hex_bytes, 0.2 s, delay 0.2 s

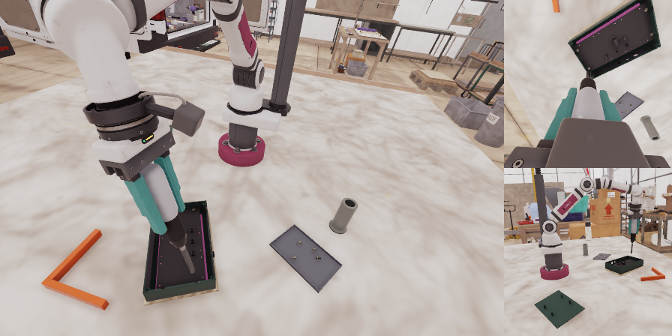R -96 279 226, 21 98 -8, 37 -1 93, 34. Camera 1258, 6 62 78, 99 -10 0

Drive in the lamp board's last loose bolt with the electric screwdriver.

7CB8048DF7F3867809FFF
